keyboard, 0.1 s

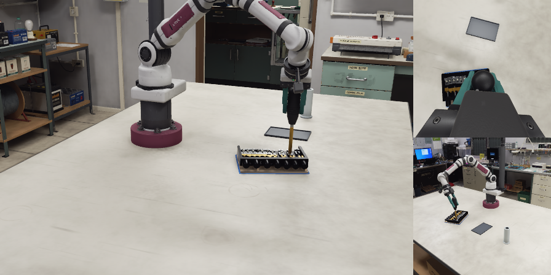R 256 373 1328, 8 88 46, 98 0 -18, 36. Camera 532, 0 33 94, 100 -1 0

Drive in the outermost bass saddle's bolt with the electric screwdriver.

> x36
